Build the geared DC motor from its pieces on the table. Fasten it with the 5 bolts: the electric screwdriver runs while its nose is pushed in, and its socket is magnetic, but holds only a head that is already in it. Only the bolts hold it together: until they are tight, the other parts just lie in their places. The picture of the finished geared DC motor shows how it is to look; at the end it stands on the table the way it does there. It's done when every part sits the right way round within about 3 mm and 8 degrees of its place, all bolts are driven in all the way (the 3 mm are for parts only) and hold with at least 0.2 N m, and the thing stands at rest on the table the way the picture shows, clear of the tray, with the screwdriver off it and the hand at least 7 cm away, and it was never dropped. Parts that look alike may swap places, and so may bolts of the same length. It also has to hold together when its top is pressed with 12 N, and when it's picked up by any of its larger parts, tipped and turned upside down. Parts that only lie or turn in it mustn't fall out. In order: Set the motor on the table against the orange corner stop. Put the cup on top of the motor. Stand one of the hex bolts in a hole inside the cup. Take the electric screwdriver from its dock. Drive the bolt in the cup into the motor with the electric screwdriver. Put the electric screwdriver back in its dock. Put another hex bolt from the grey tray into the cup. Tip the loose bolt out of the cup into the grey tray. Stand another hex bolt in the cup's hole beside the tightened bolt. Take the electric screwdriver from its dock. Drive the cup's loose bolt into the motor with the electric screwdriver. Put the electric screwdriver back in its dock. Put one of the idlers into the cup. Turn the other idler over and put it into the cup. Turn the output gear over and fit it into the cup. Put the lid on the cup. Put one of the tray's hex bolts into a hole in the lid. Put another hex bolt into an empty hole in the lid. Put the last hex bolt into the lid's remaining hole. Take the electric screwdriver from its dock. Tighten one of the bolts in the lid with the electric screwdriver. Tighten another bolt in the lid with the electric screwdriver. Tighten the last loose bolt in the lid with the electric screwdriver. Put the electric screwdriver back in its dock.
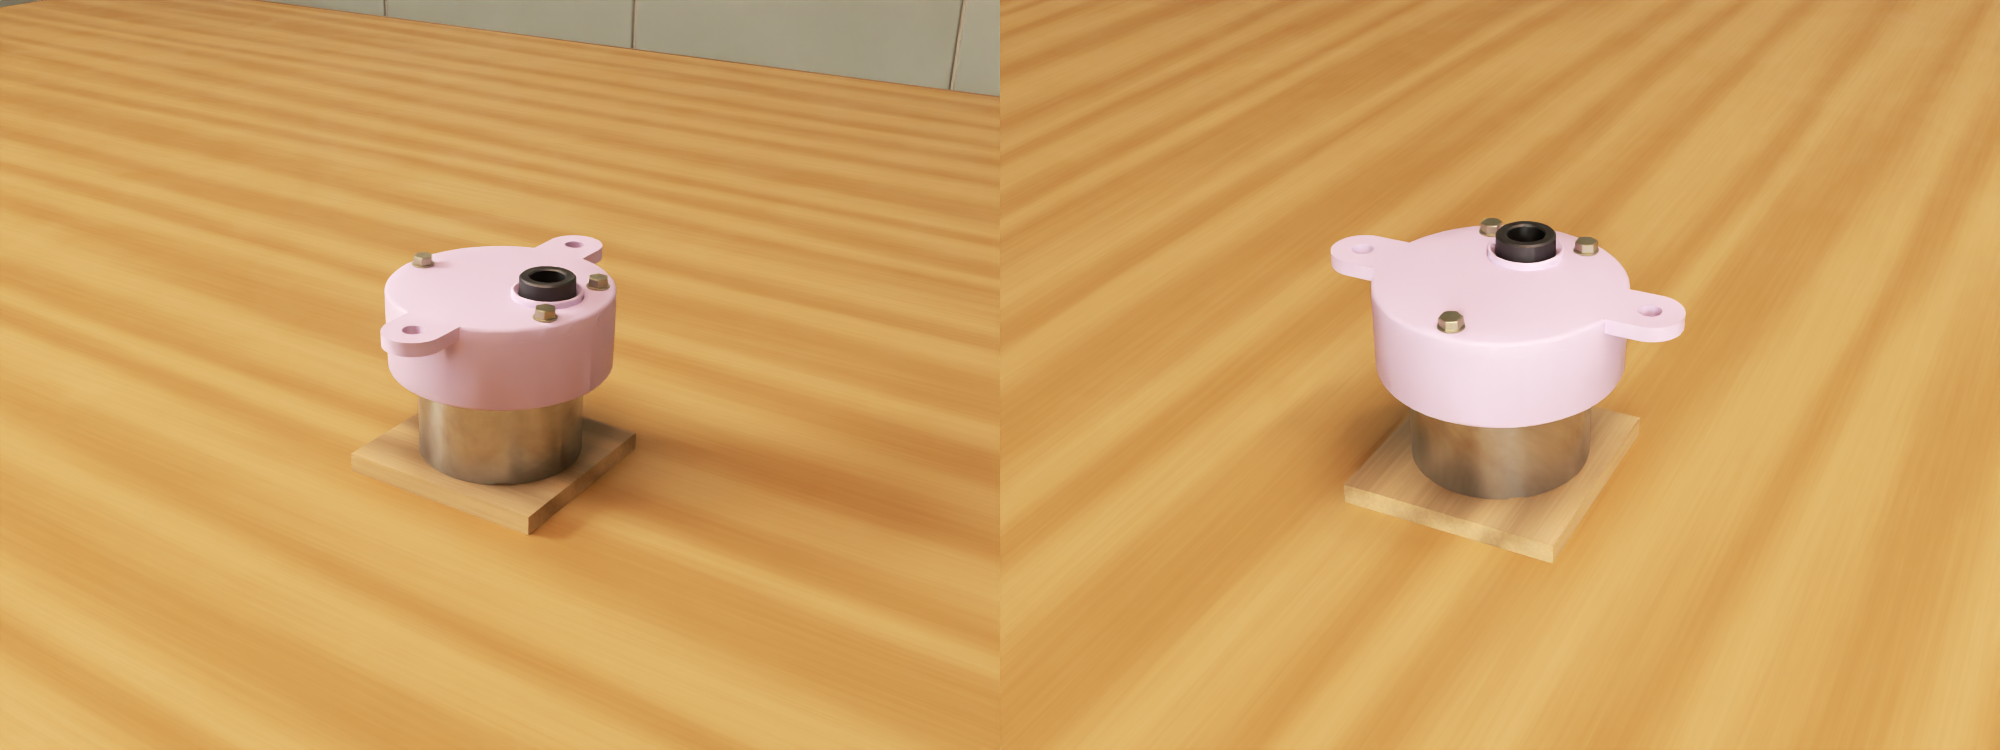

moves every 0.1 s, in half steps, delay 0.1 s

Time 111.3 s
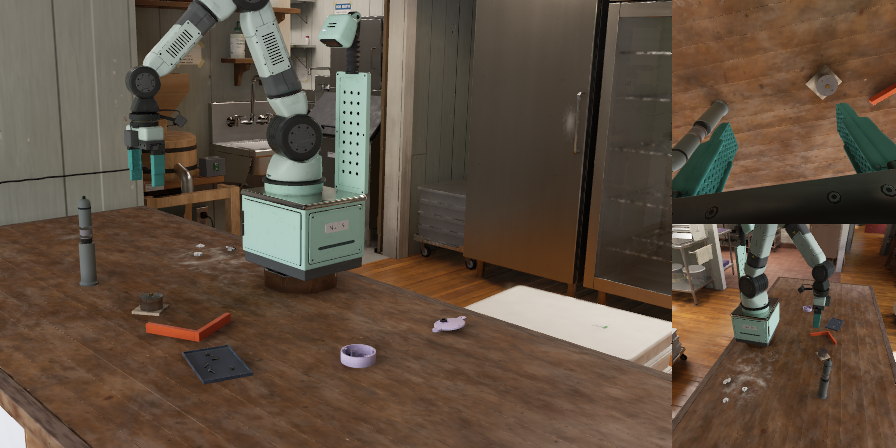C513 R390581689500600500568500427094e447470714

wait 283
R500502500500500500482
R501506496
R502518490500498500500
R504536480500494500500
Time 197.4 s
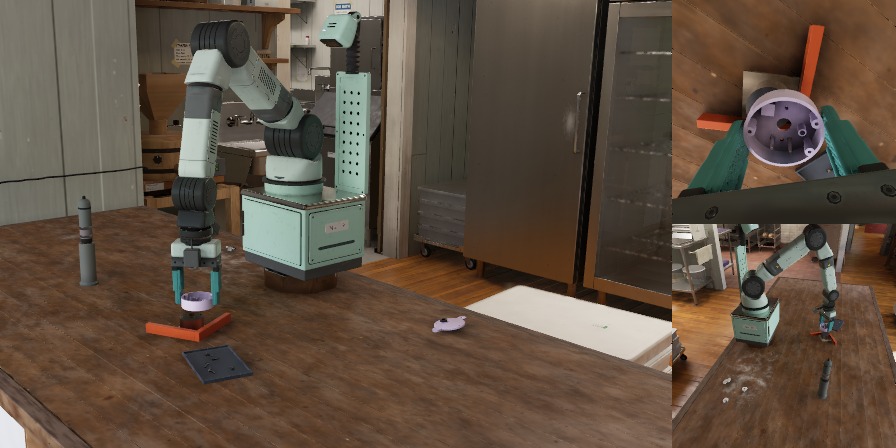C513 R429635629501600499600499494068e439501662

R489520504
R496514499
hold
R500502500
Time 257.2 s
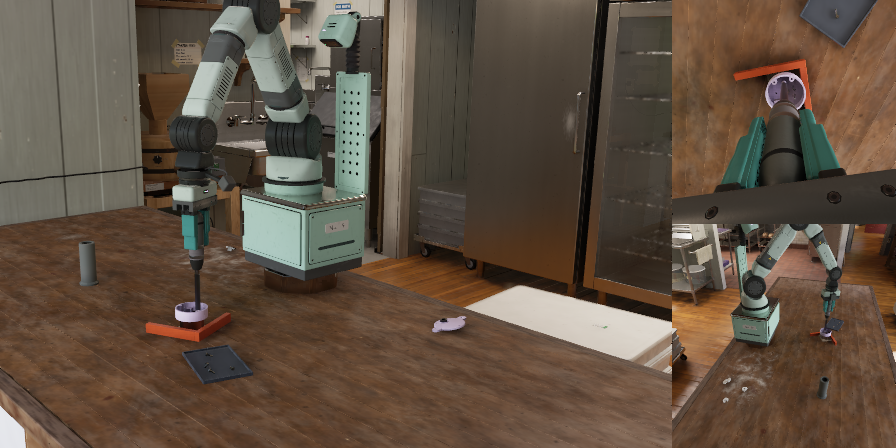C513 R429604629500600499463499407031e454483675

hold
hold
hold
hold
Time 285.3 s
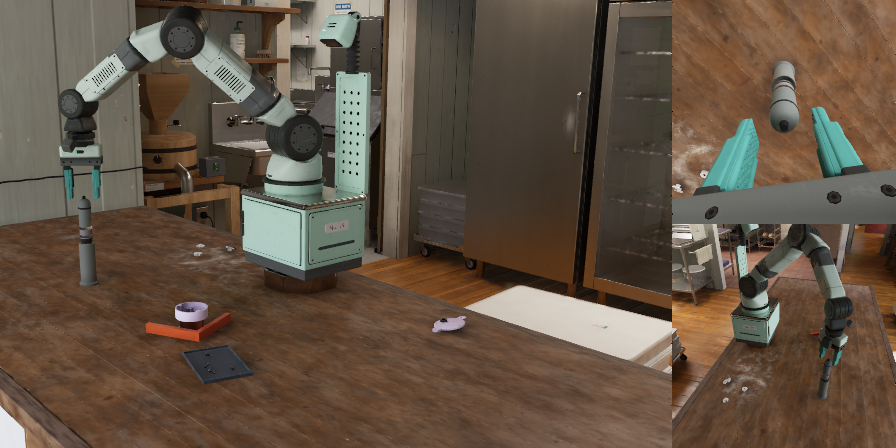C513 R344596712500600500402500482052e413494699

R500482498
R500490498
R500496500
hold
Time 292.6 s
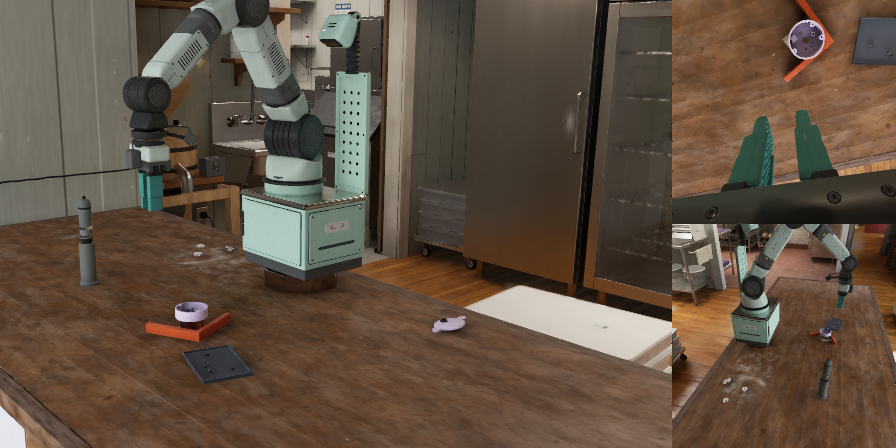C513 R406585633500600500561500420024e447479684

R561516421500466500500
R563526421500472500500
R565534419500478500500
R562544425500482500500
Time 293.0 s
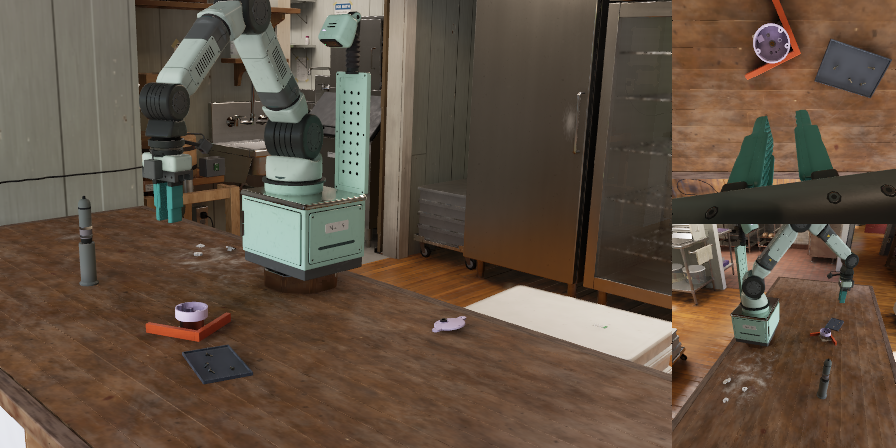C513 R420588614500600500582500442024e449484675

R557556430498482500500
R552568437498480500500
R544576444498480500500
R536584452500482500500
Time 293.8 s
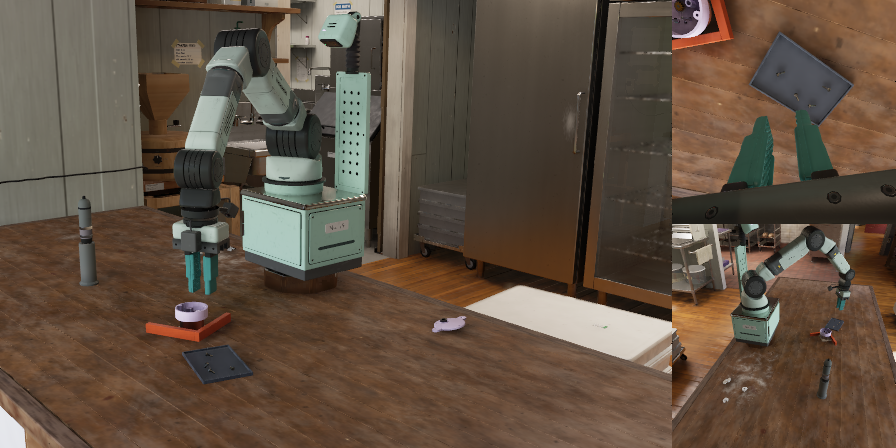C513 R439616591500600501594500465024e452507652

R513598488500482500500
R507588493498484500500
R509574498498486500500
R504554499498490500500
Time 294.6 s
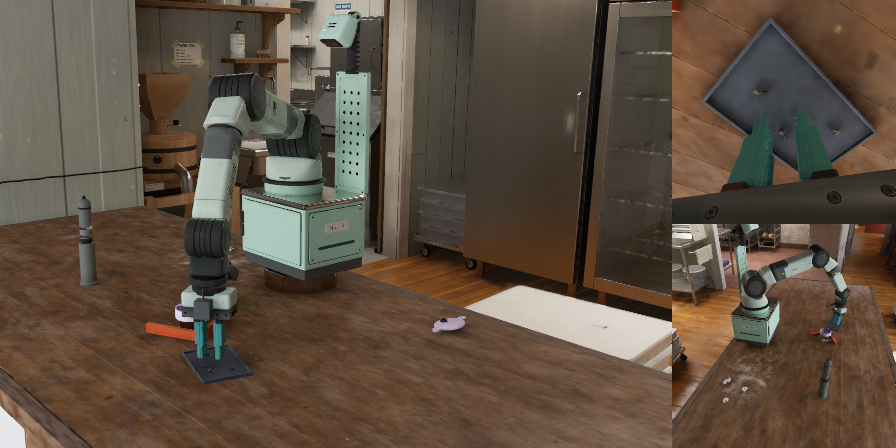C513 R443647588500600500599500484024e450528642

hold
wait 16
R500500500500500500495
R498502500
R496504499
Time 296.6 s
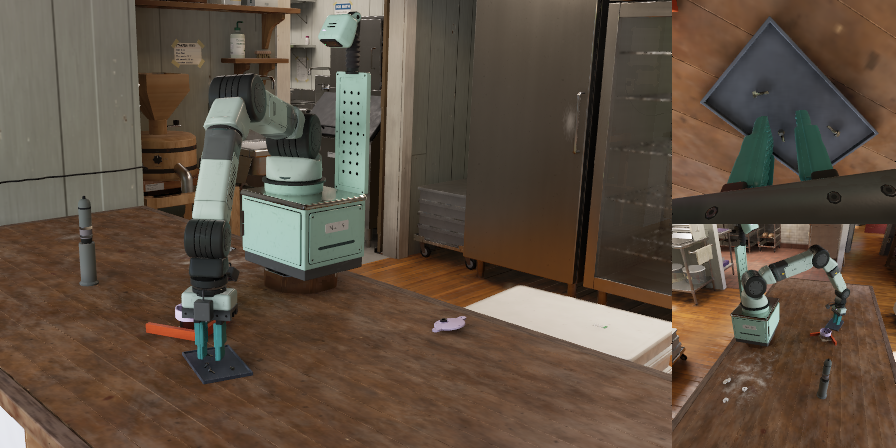C513 R443648588500600500599500484024e450528642

R494506501500500500495
R495506503
R497506504
R498506502
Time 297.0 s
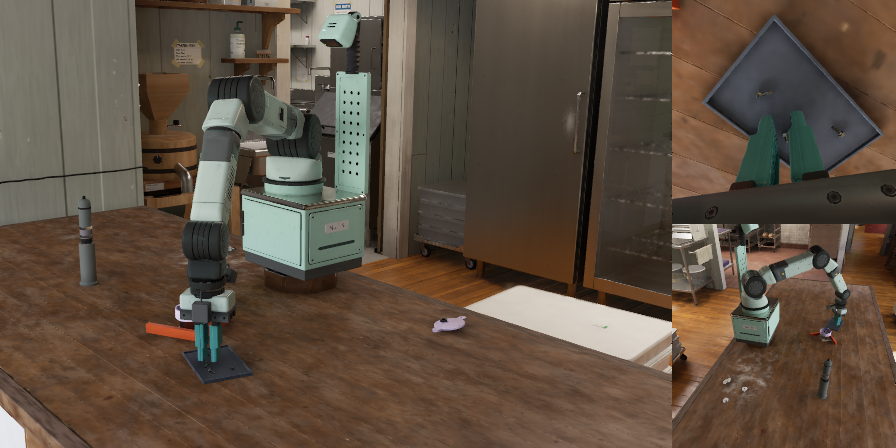C513 R442649588500600500599500484016e450529642

R498508502
R500508500
R500508500500500500503
R500506498
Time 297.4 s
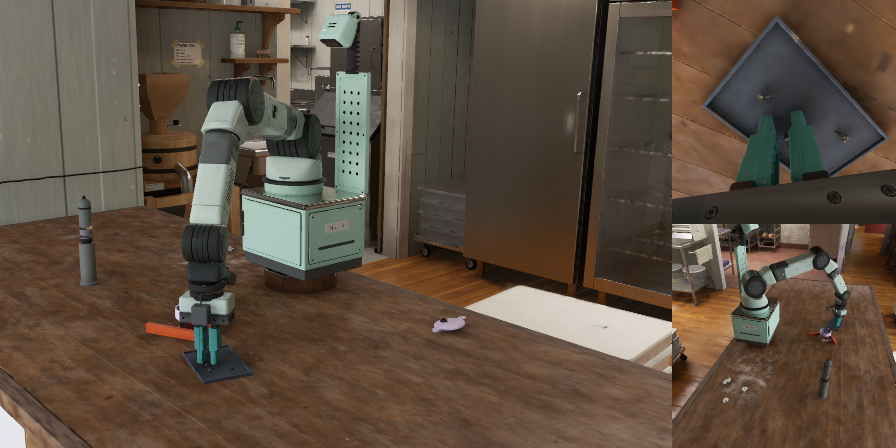C513 R441650588500600500599500484016e449530642

R500506500
R500500500500500500496
hold
hold
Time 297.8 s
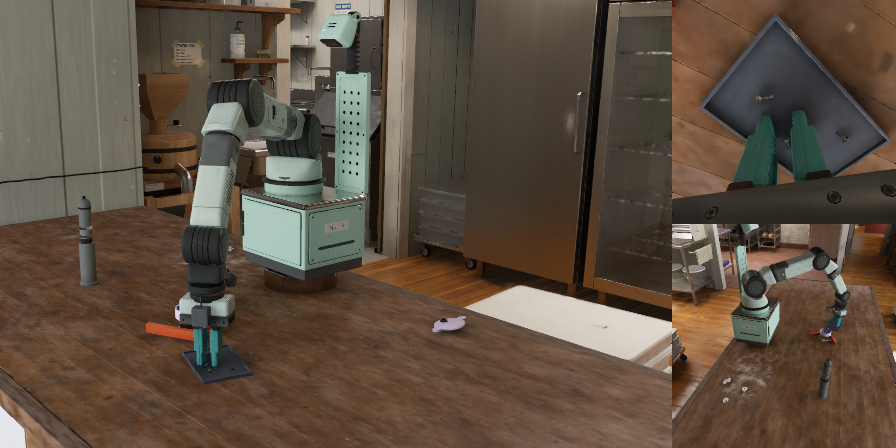C513 R441651588500600500599500484019e449531641

hold
hold
hold
R500500500500500500496
hold
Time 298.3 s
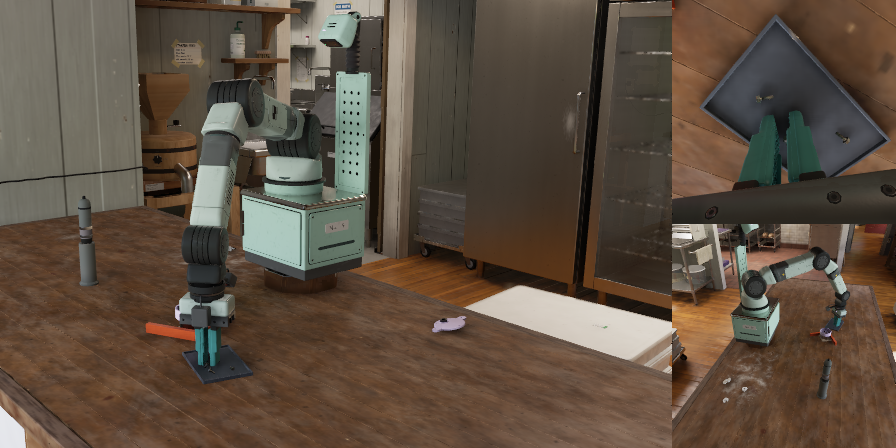C513 R441651588500600500599500484013e449531641

R500500500500500500497
hold
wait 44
R500498500
R500492500
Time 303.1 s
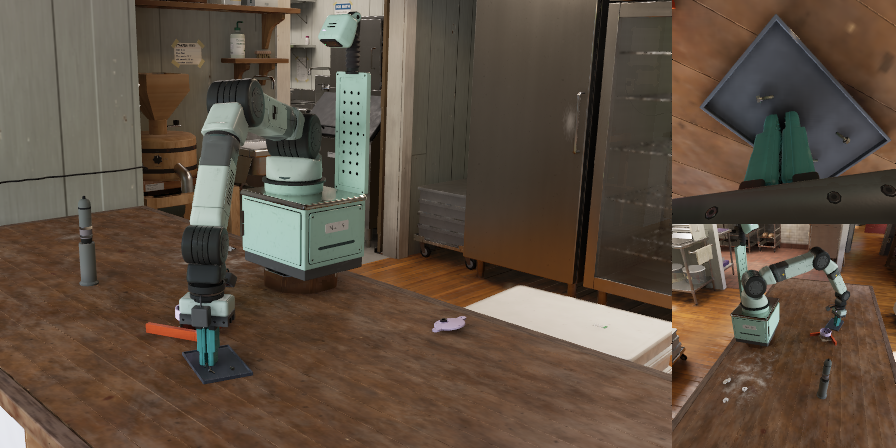C513 R441651588500600500599500484006e449531641

R500484502504494501500
R501476506513484498500
R498470512525472499500
R491466523533464501500
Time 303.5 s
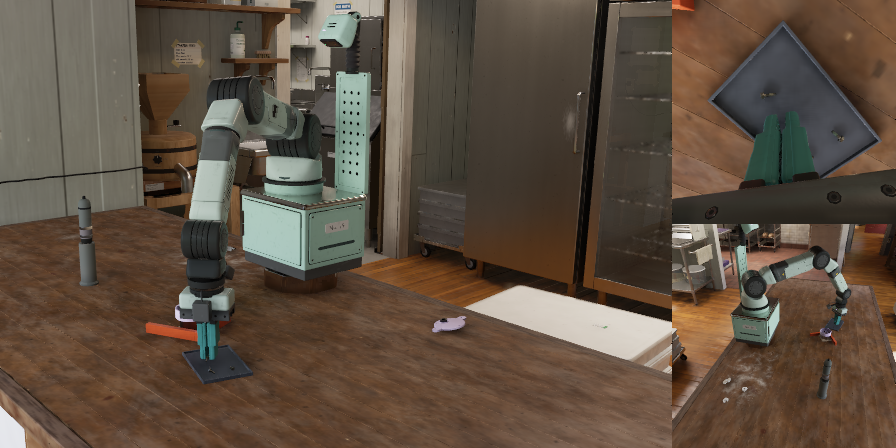C513 R442647589501600506600500492006e449530642

R487464532538458502500
R484464538540454506500
R483468542541452510500
R481470543540454512500
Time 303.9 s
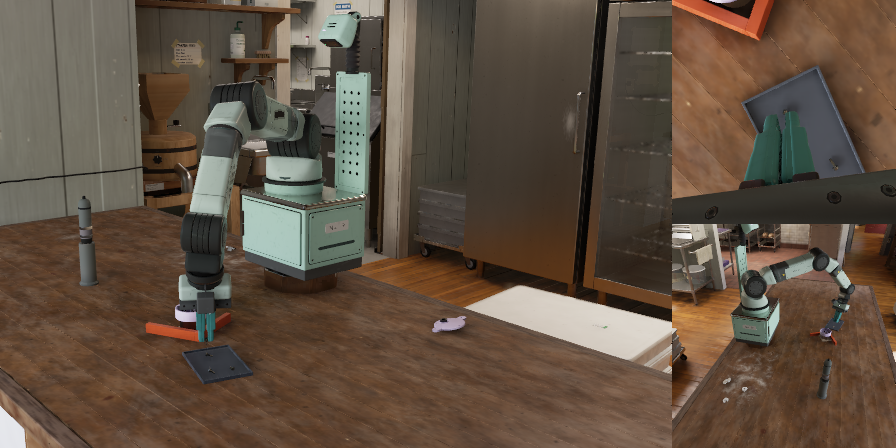C513 R439640594494596528598500518006e451532640

R477472542540454516500
R475472542537454520500
R475472542536452522500
R474472538534454525500
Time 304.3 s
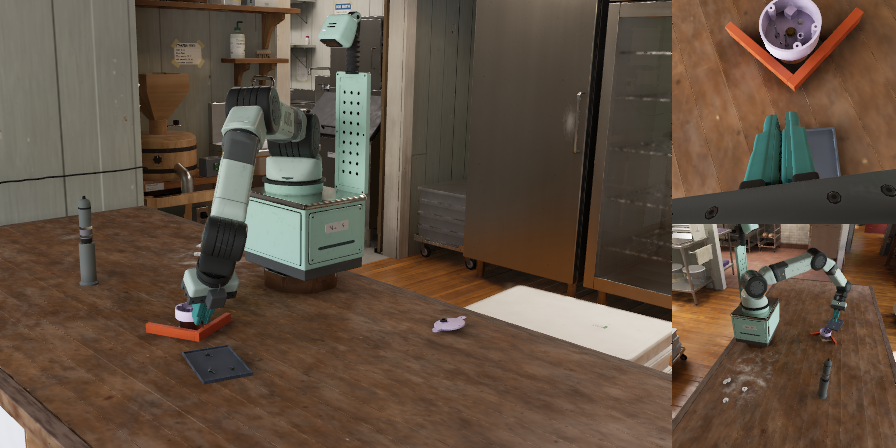C513 R434633605467580549584501554006e459534638

R474474536531456529500
R475476534529454530500
R475478534526454532500
R477480532522456533500
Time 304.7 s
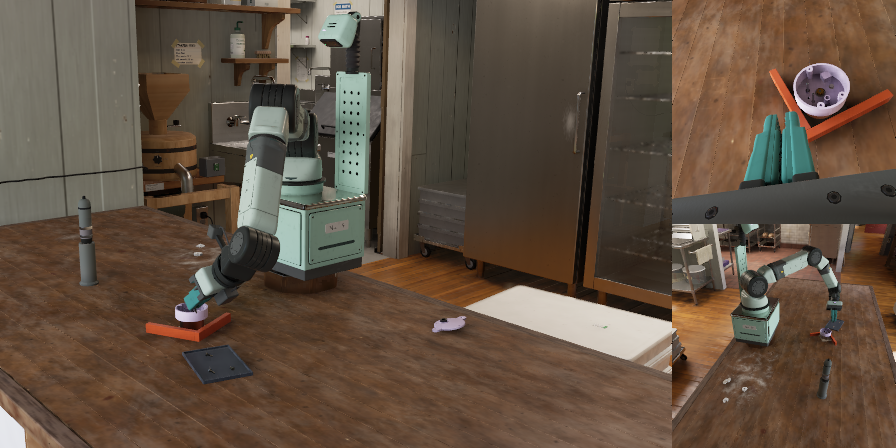C513 R429629611440562550565501576006e470532637

R480488529518458532500
R481500521514462529500
R487510514509472524500
R493514507505480517500
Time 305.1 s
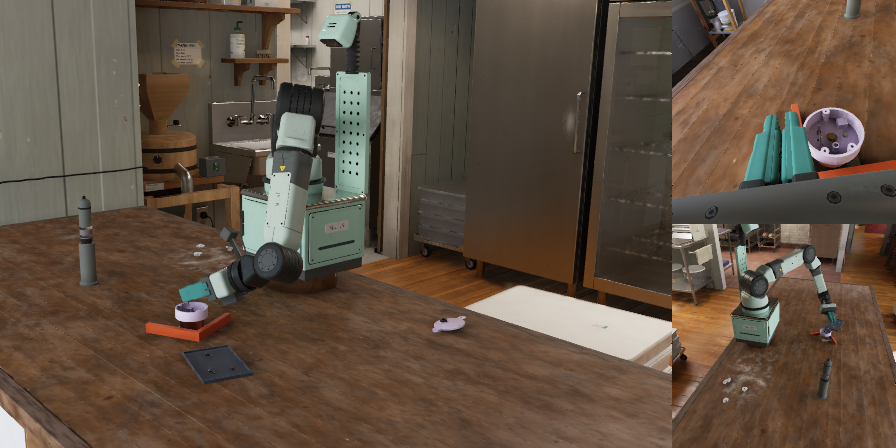C513 R424626617413537533536501593006e482533637

R498514502502490509500
R500512498502496502500
R498506498
hold
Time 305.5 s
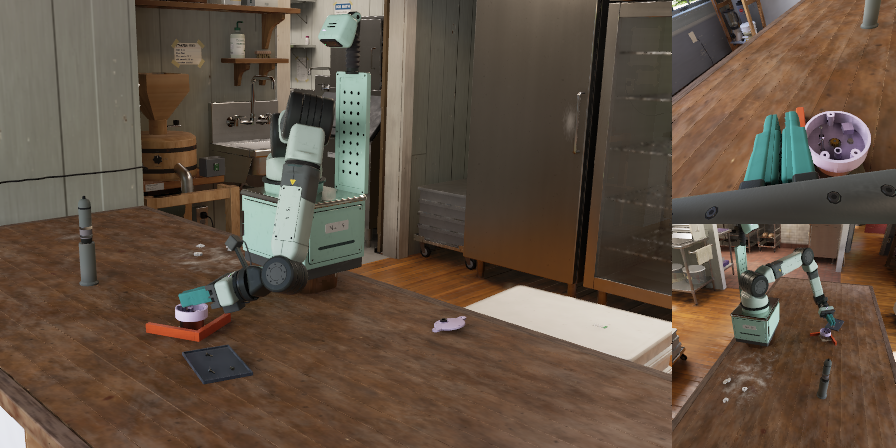C513 R424629618409532528529501596006e487537637

hold
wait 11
R501500504
R504498511
R509496526
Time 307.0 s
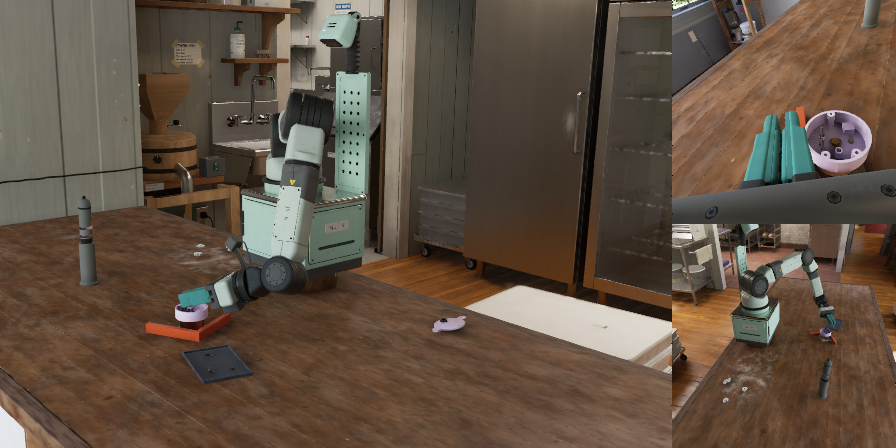C513 R424629618409532528529501596006e487538637

R513494546
R516502552
R513512546
R509518528
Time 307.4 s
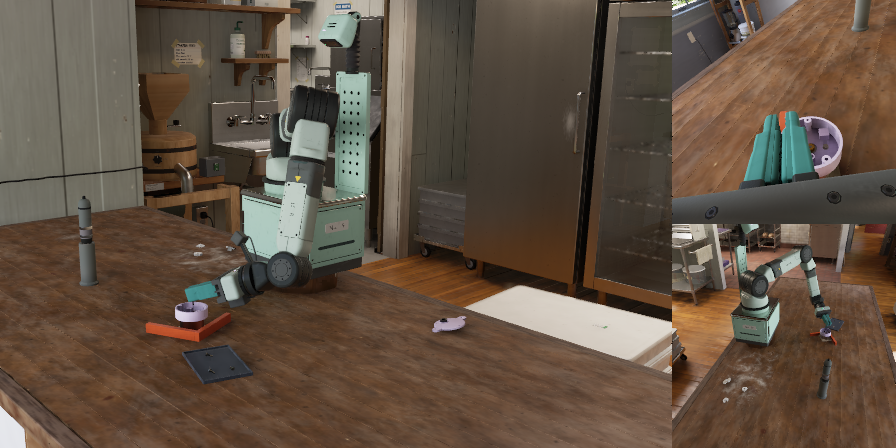C513 R426629626409532527529501596006e490534638

R504520511
R502516502
R500508500
hold
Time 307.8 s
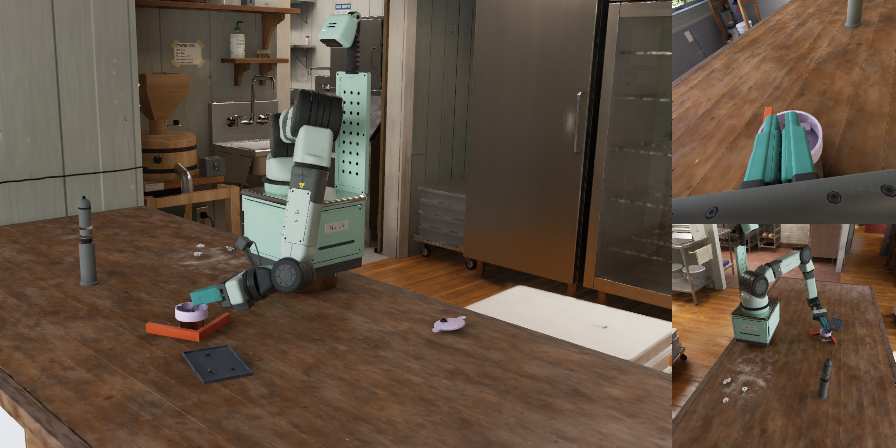C513 R427632630409532528529501596006e491537638

hold
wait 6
R498502500502500500500
hold
R498500500502500498500
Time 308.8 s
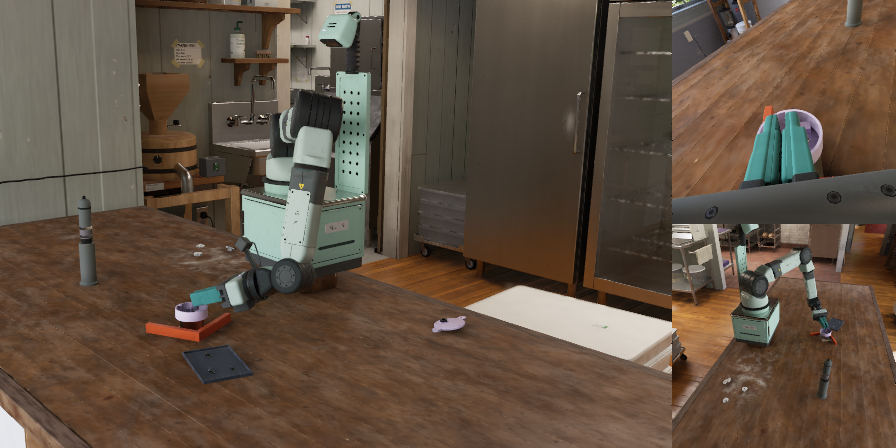C513 R427633629409532528529501596006e491537638

R500498500502500498500
hold
hold
hold
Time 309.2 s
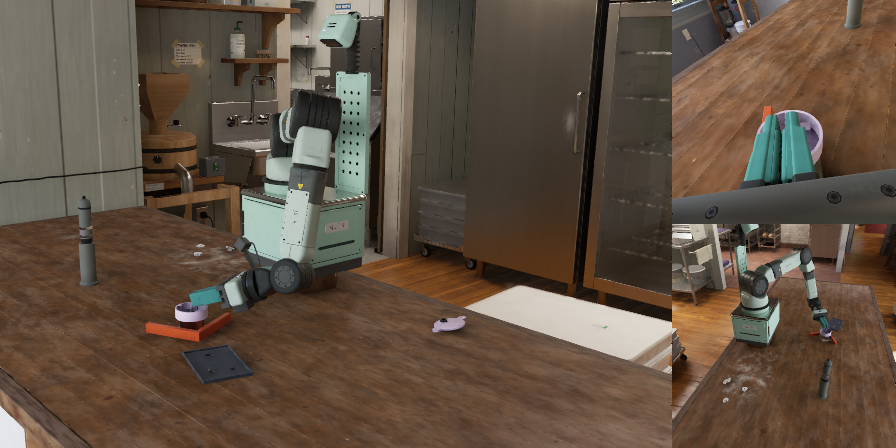C513 R427633630409532528529499596006e490537638

hold
hold
R500504500
R500508500
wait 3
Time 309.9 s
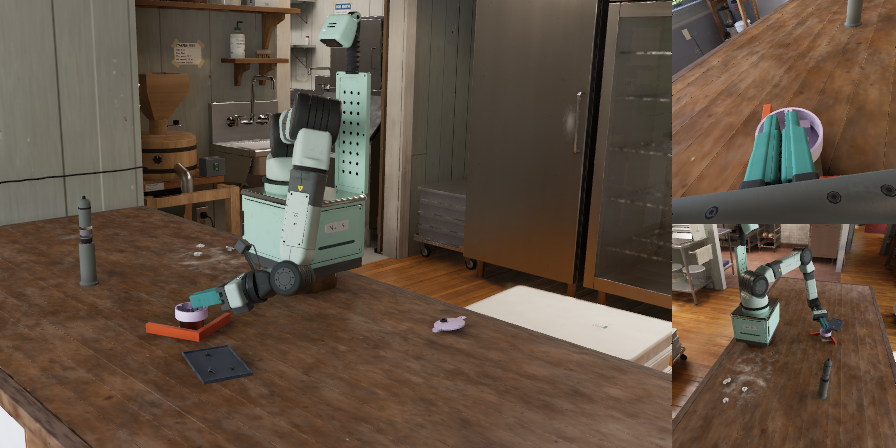C513 R427634629409532528530499596006e490538637

hold
hold
hold
R500500500500500500505
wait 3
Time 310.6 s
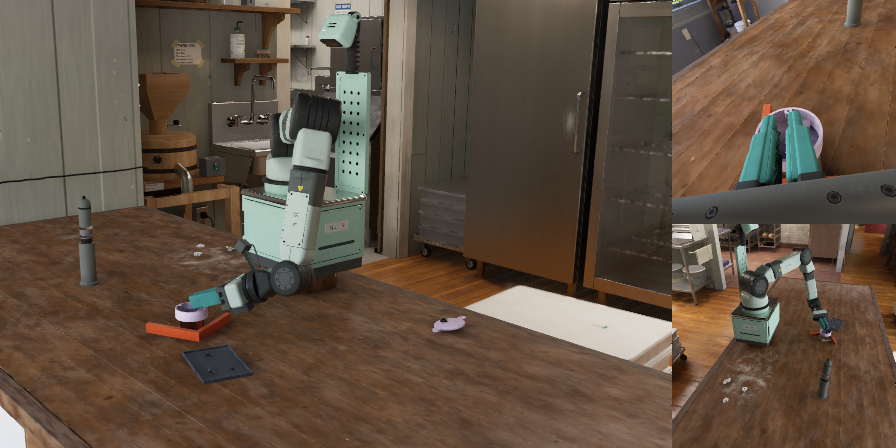C513 R427634629409532528530499596011e490538637

R500496500
R498488498
R497478493
R496478481
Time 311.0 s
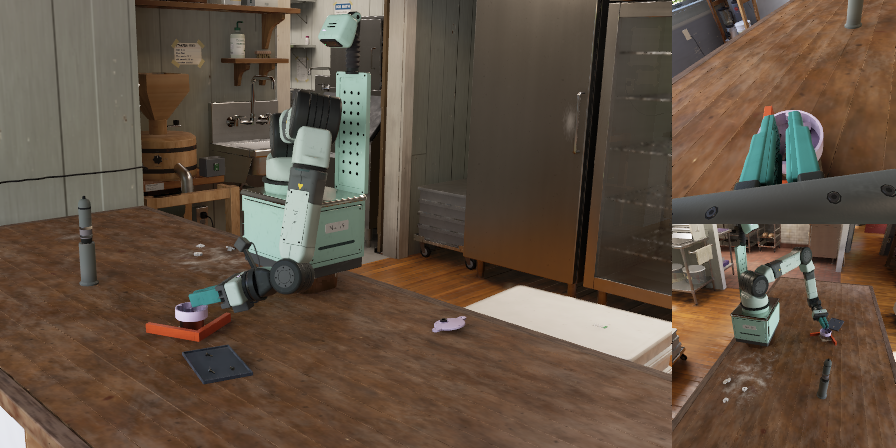C513 R427633629409532528529499596011e490537638

R493486466498500502500
R490494459
R488500459
R490502467500500502500
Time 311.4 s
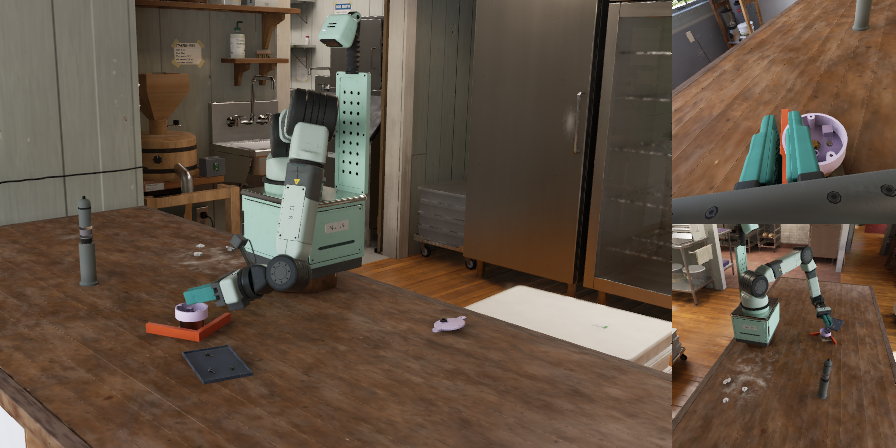C513 R425629622409531528530500595011e489536637

R493502476
R497500487
R497498493
hold
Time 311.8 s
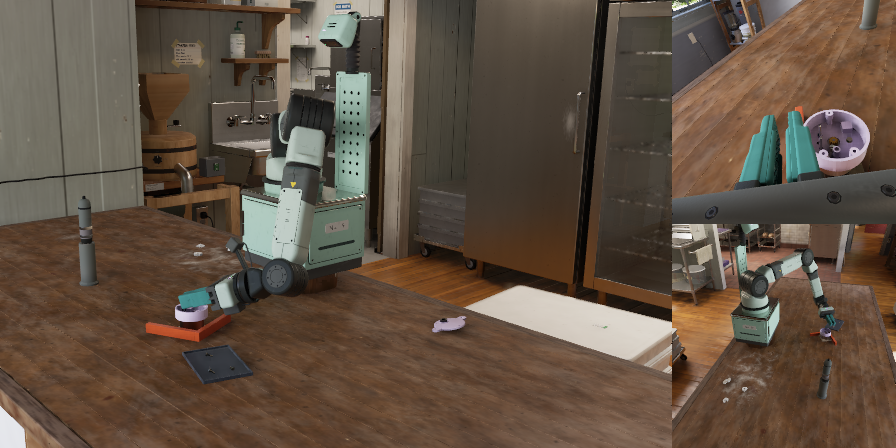C513 R424630618409531528530501595011e487539637

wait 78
R500500500500500500540
R500500502500500500540
R501500504500500500540
R500502512498500498540
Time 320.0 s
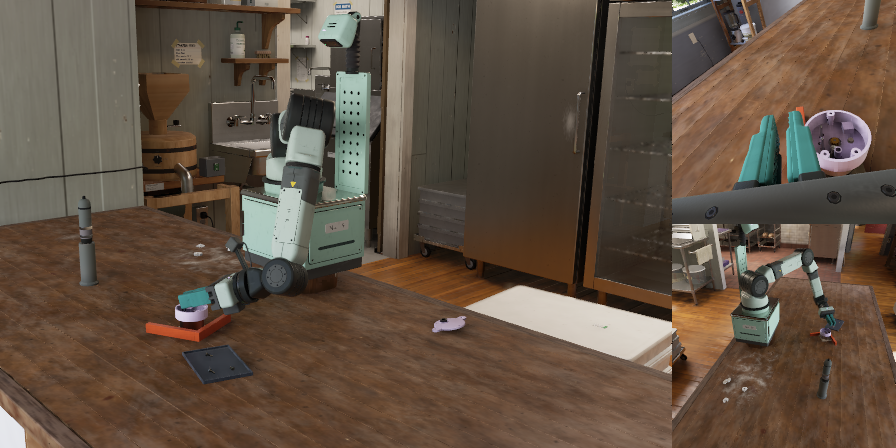C513 R424629618409531528530501596019e487538637

R498504520498500498540
R499504526500500498540
R498504530500500498528
R499506533
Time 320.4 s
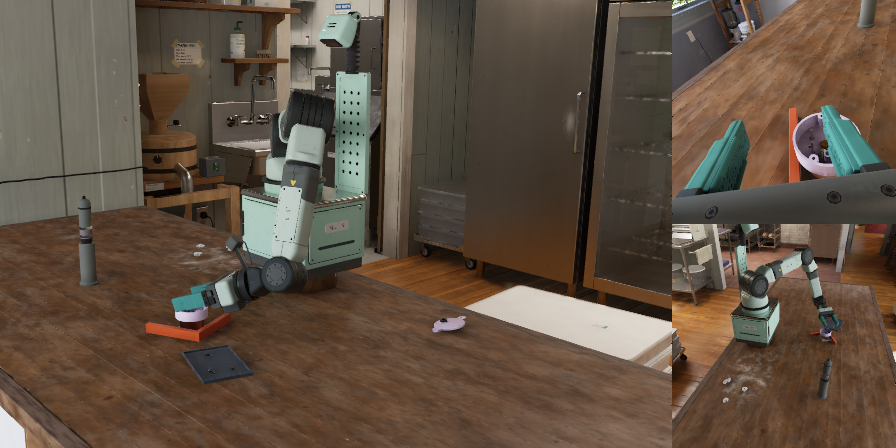C513 R424630622409532528530501596077e487537637

R499506533500500498500
R500504529
R497502524498500498500
R498502518
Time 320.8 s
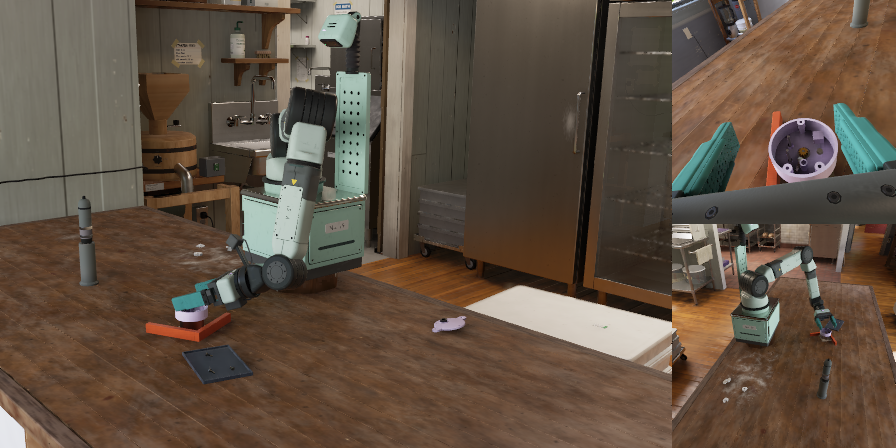C513 R423631628410533528529500596091e488535638

R500502512500502498500
R501502506
hold
hold
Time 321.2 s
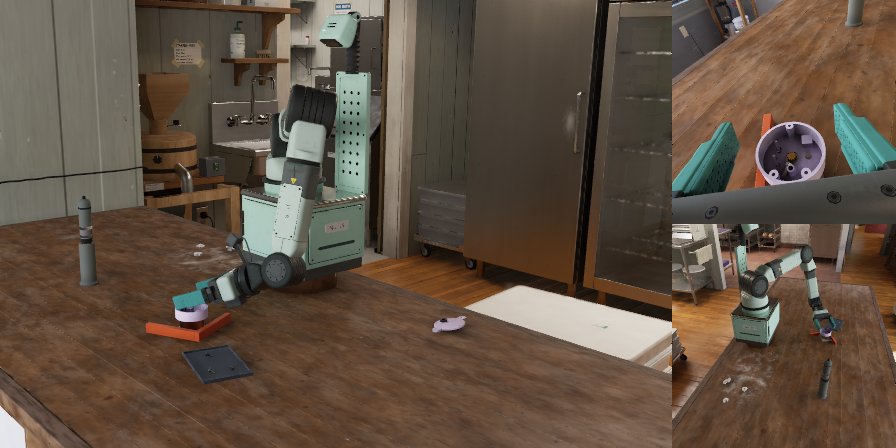C513 R423632631410534528530500595091e488534638

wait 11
R500502500
R500504502
R500506502
R500514502
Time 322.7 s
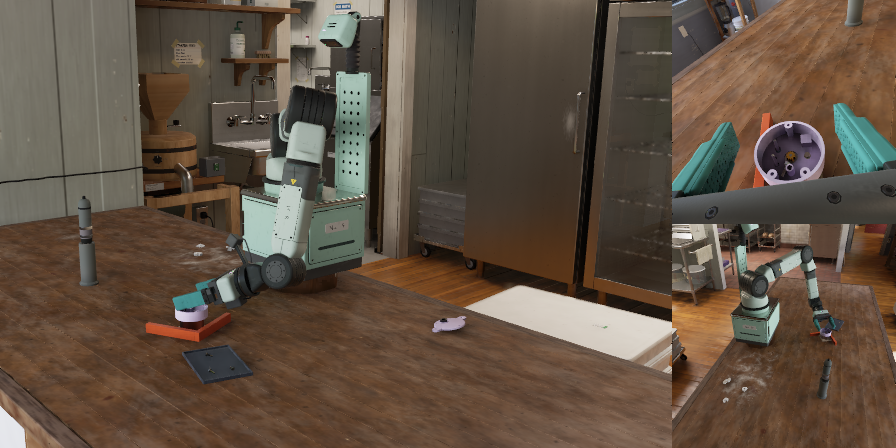C513 R423632631410534528530500595091e488535638

R498522500
R498528500
R500530498
R502528500
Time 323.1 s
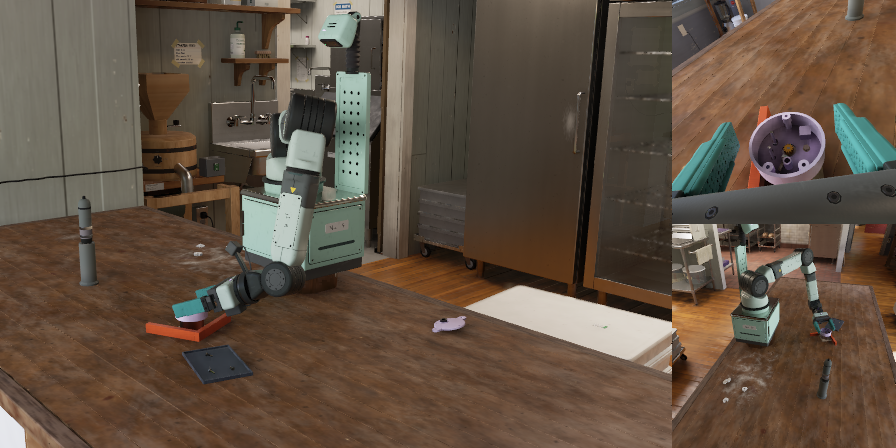C513 R423637631410534528530500595091e488538637

R502520500
R500512500
R500506498
hold
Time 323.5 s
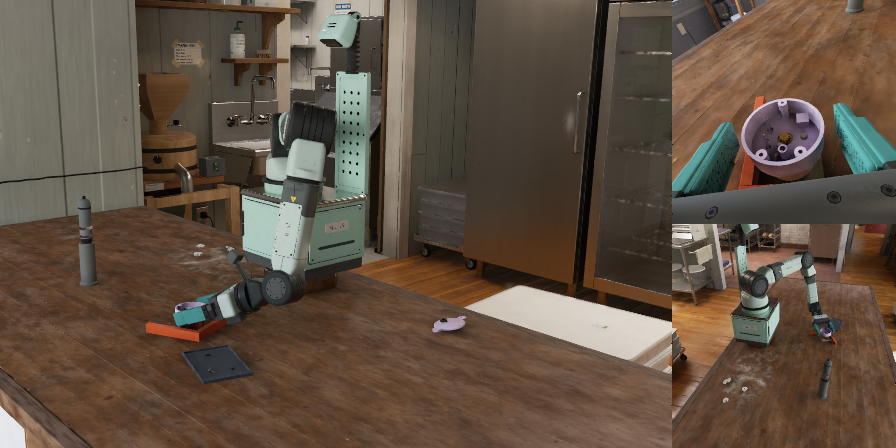C513 R423641631410534528530500595091e488543636

hold
R500500500500500500460
R500500500500500500460
R500500500500500500460
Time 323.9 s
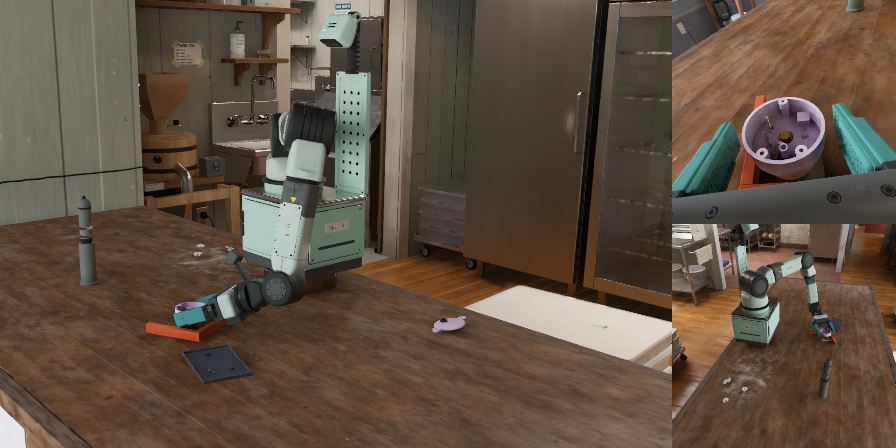C513 R423641631410534528530500595081e488543636

R500500500500498500460
R500500500500498500490
R500500500500500500490
R500500500500500500490
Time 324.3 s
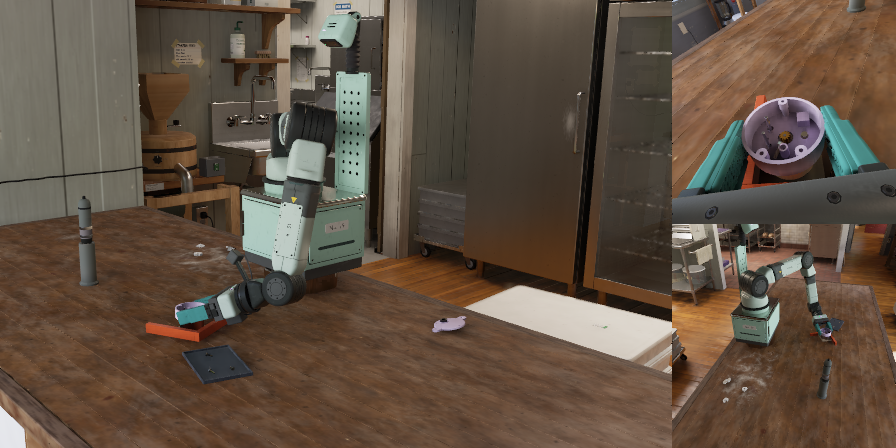C513 R423641631410534528530500595068e488543636

hold
hold
hold
hold
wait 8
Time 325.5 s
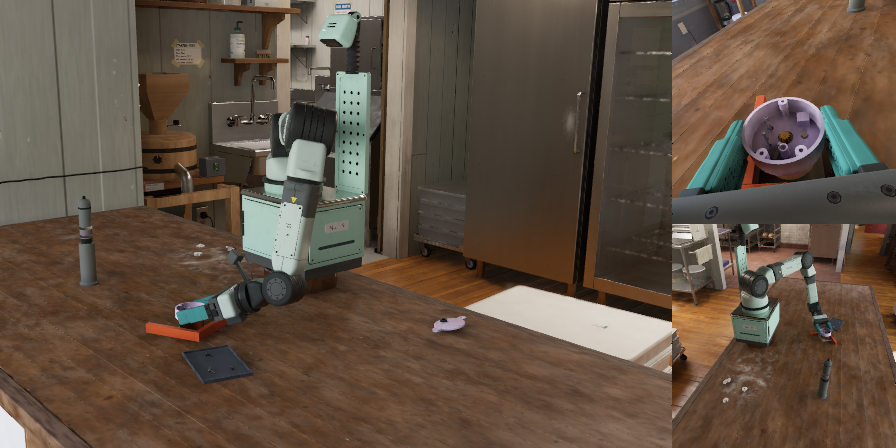C513 R423641631410534528530500596068e488543636

hold
hold
hold
hold
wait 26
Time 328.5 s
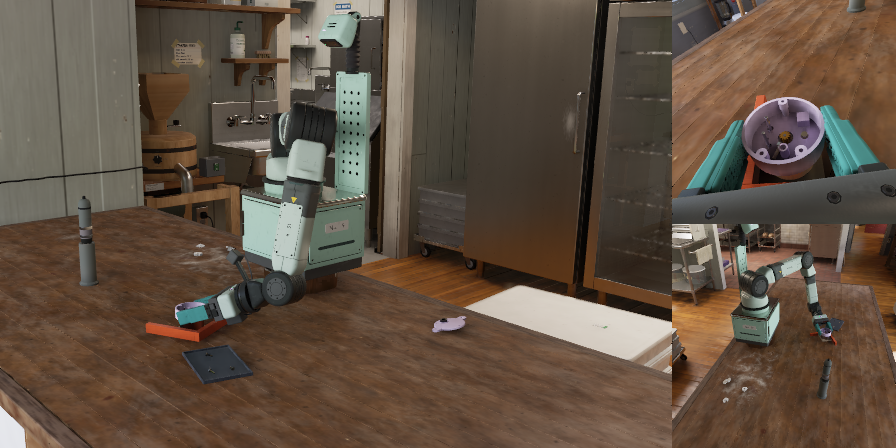C513 R423641631410534528530500596068e488543636

hold
hold
hold
hold
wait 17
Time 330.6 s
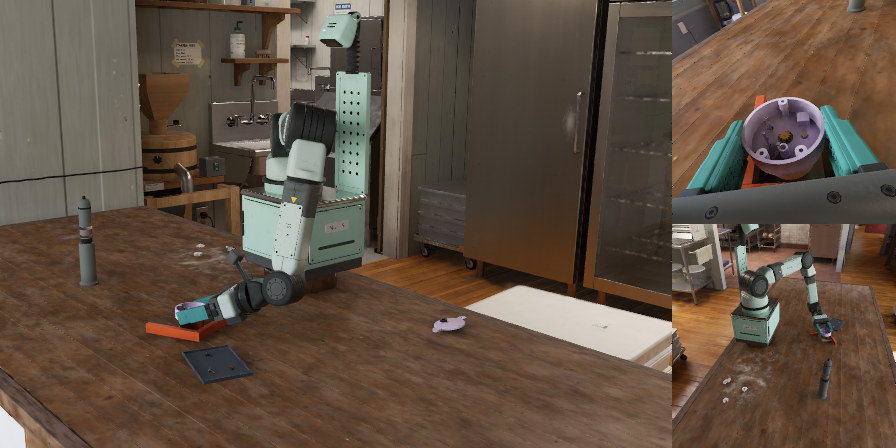C513 R423641631410534528530500596068e488543636

hold
hold
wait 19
R498496502
R498488502
